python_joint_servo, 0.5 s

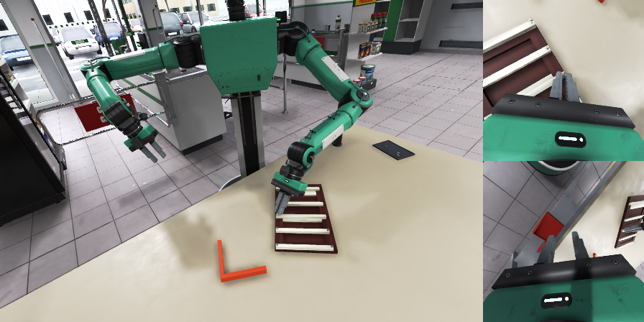R joints 79 77 -94 112 -77 63 -152, 483 -358 189, 0 41 -91, 0 91 41, 33. L joints 49 32 -71 86 53 -46 5, 671 80 39, 41 -43 -80, -73 -68 -1, 6. Torso joints 692. Base. Camera 1260 6 643, -84 -5 -55, 1 99 -11
right.servo_j([1.373, 1.349, -1.646, 1.954, -1.336, 1.107, -2.647])
right.gripper.move(0.033)
left.servo_j([0.851, 0.552, -1.242, 1.502, 0.922, -0.808, 0.082])
left.gripper.move(0.006)
torso.move(0.692)
base.move(0.000, 0.000, 0.000)

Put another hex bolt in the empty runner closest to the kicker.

left.servo_j([0.852, 0.553, -1.242, 1.503, 0.923, -0.810, 0.082])
left.gripper.move(0.010)
